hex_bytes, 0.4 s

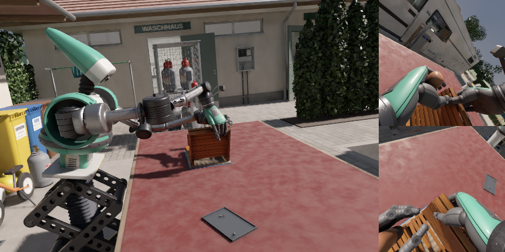R 111 317 1179, -2 90 43, 52 38 -77, 0, tips 28 46 124, 19 69 123, 4 51 126, -12 52 120, -28 102 103. L 137 284 1232, 1 9 -100, -100 -1 -1, 22, tips 15 -25 125, 21 -62 126, 4 -63 125, -13 -63 121, -27 -65 109. Base. Camera 481, -2 22 97, 100 9 0

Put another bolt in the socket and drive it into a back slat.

800800800800800800FFF800800800800800800800800800800818810800800800800800800800800800E1C800800800800800800800800800800800800800800800800800800
